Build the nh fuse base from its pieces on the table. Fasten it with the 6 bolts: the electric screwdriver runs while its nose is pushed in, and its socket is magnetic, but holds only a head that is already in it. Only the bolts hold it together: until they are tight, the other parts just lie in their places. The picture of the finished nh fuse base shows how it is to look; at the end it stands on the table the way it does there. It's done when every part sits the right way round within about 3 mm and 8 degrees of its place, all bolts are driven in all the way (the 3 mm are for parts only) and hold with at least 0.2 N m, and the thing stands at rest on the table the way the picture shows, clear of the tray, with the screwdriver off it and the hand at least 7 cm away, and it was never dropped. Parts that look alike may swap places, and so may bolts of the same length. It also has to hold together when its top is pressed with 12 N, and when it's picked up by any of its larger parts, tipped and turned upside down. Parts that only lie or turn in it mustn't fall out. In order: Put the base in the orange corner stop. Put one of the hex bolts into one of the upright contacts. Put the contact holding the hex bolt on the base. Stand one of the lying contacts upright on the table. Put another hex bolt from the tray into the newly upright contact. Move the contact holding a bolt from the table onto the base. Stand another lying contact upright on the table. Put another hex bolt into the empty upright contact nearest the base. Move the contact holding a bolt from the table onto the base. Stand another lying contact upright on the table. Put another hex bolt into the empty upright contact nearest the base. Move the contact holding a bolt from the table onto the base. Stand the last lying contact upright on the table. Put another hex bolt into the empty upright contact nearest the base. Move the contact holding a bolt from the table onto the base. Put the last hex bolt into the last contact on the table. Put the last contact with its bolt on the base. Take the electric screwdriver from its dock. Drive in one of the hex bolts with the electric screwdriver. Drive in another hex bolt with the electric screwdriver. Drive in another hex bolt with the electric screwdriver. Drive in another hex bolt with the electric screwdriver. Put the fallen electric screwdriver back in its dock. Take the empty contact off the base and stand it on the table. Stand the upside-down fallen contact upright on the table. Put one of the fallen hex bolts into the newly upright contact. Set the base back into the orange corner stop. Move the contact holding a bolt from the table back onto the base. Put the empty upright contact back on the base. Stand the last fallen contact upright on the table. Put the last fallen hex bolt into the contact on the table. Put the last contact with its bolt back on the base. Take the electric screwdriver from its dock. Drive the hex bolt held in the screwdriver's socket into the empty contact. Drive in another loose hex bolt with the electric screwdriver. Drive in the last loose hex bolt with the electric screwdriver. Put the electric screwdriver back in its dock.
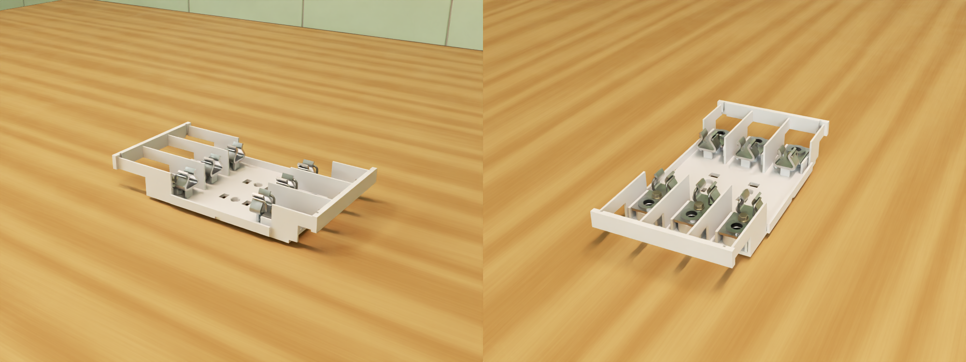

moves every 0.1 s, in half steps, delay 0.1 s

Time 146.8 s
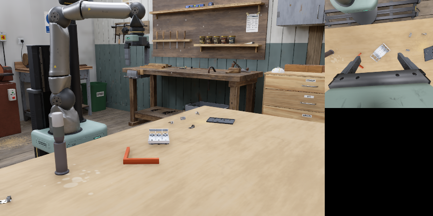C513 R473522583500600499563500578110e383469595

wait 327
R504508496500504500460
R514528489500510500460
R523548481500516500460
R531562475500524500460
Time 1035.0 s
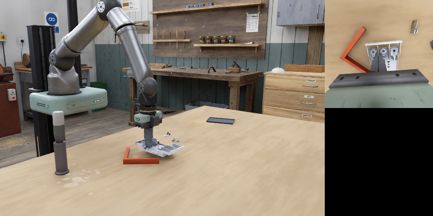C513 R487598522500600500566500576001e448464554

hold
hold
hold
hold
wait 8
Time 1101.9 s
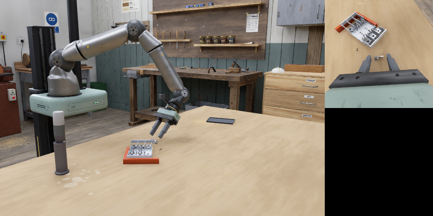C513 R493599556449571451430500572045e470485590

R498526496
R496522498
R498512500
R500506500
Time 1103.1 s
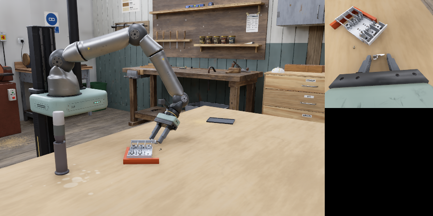C513 R492605555449571451430500572045e471489590

hold
hold
hold
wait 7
R498500500500500500497
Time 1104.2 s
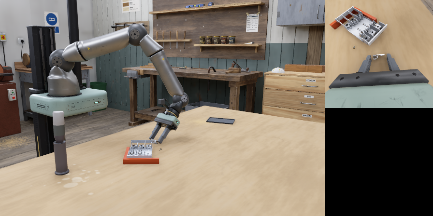C513 R492605555449571451430500572045e471489590

hold
R500500500500498500497
hold
R500500500500500500497
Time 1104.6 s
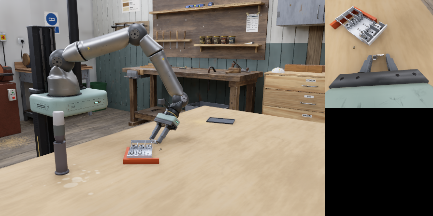C513 R492605555450571451430499571039e471489590

hold
R500500500500500500497
hold
R500500500500500500497
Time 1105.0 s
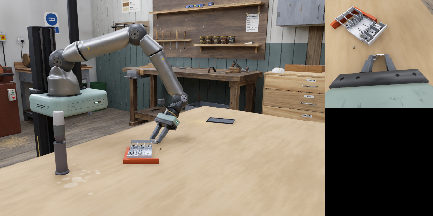C513 R492605555450571451430499571034e471489590

hold
R500500500500500500497
hold
R500500500500500500497
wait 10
R500498500
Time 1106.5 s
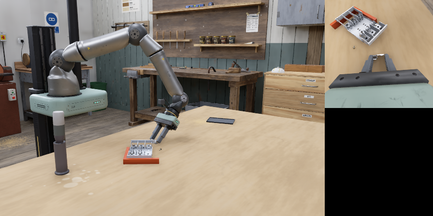C513 R492605555450571451430499571033e471489590

R500476500
R498452502
R499438512504496496500
R501438520512490489500
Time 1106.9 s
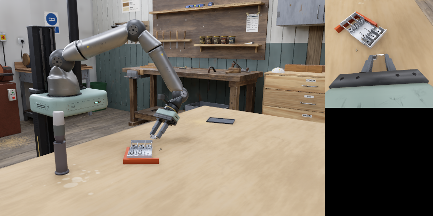C513 R492596556451573451429500570033e468480591

R501458522527474479500
R501484522545456468500
R501500526554450465500
R501510532559450469497
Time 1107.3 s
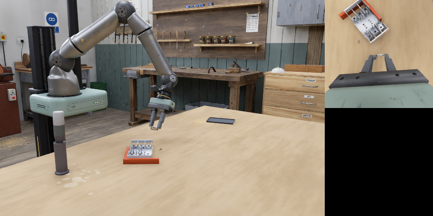C513 R492591562481593467412499547033e455461583

R502516534563450475500
R502516534565450481500e446502364
R502514534565450487500e453532358
R502516536566450493500
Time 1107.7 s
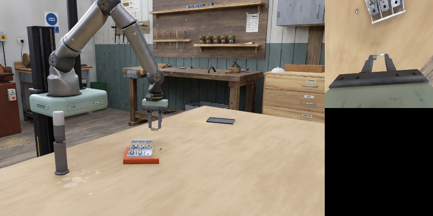C513 R492594568499600505401498514033e446458563

R502516534566452501500e459608344
R502514534566452505500
R503512532558458507500
R503512522547468510500
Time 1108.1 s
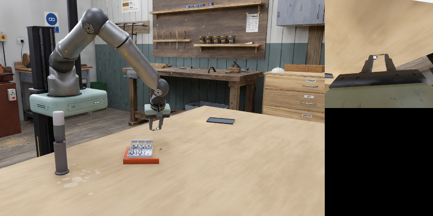C513 R492596576487586549403500476033e438479532

R501518514526480509500
R500524508
R500520502502500500500
R498516500502500500497
